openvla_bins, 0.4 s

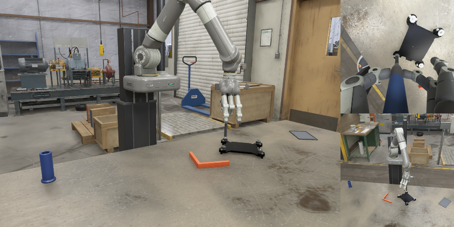R 276 5 1213, -2 97 23, 6 23 -97, 22, tips 0 -26 157, 30 94 176, 0 20 160, -30 94 176. Base. Camera 426, 0 -98 -22

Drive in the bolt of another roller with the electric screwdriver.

128 128 128 128 128 128 13 128 128 128 128 128 128 128 128 128 128 128 128 128 128 128
